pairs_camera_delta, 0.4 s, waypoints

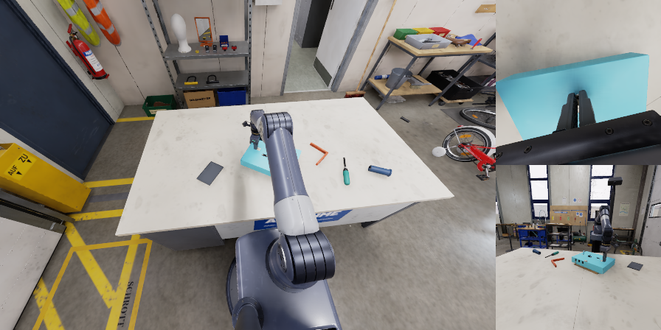R 50 -113 1024, 0 60 80, 34 -76 56, 6. Base. Head -6 54. Camera 843, 0 -59 -81

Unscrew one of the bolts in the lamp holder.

position x=-1 y=-1 z=+0 rotation rx=+0.0 ry=-25.4 rz=-34.9 grip=-6 | base forward=+0 left=+0 turn_left=+0.0
